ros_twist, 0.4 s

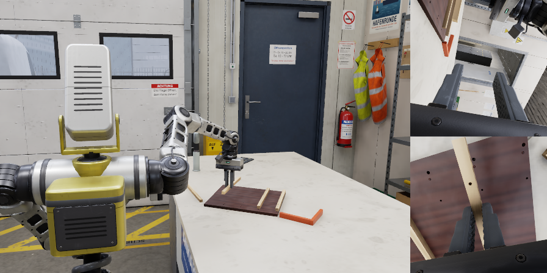R 445 -506 843, 0 0 -100, 56 83 0, 11. L 339 -281 898, 1 -100 0, 1 0 100, 40. Base. Camera -881 -129 1301, 96 -20 -17, -20 -98 0

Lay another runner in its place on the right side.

right_twist: {linear: {x: 0.007, y: -0.004, z: -0.005}, angular: {x: 0.00, y: 0.01, z: 0.07}}
right_gripper: {position: 0.000}
left_twist: {linear: {x: 0.000, y: 0.000, z: 0.000}, angular: {x: 0.00, y: 0.00, z: 0.00}}
left_gripper: {position: 0.040}
cmd_vel: {linear: {x: 0.000, y: 0.000}, angular: {z: 0.000}}
